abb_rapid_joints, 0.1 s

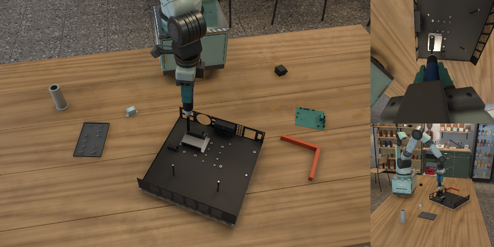R joints 41 29 43 124 -33 38 -48, 383 -69 228, 0 -1 -100, 96 -29 0, 32. Camera 1050 -164 892, -64 8 -76, 15 99 -2
MoveAbsJ [40.6,29.3,42.6,123.9,-32.7,38.4,-48.1], vmax, fine, tool0;
g_MoveTo 32.1;

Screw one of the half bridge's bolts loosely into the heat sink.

MoveAbsJ [41.0,29.4,42.9,124.1,-33.1,38.3,-49.3], vmax, fine, tool0;
g_MoveTo 0.1;
